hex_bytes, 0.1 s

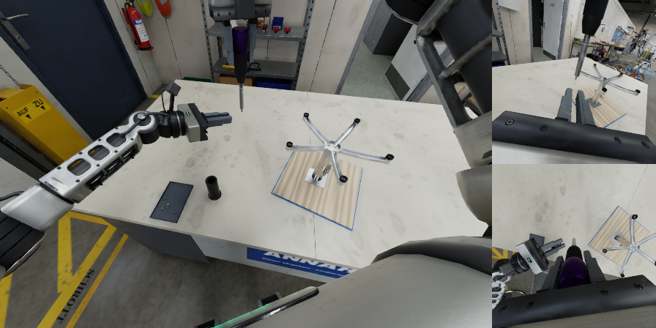R -13 155 451, 0 100 0, 95 0 31, 37. L -57 304 427, 87 19 46, 47 0 -89, 9. Base. Head -18 50. Camera 571, 0 77 64, 100 0 0

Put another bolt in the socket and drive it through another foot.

7B484C81B800800800C1A77B81070A81175E7A0E3D800800800800800
